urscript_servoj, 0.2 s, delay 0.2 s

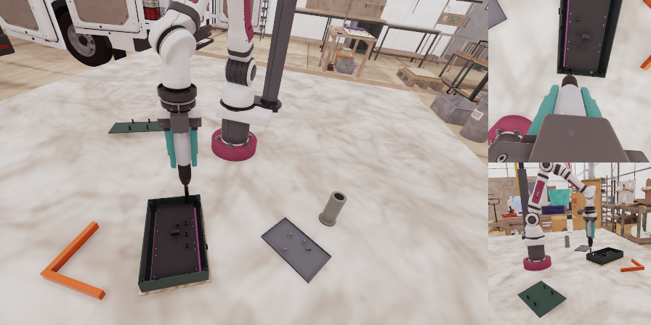R joints 7 14 117 -15 57 -49, 330 -39 930, 0 0 -100, 45 -89 0, 34. Camera 697 155 1258, -78 -12 -62, -23 97 10
servoj([0.1214, 0.2429, 2.0451, -0.2595, 0.9956, -0.8560])
rq_move(147)

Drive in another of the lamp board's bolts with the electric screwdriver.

servoj([0.1216, 0.2498, 2.0548, -0.2517, 0.9720, -0.8493])
rq_move(255)
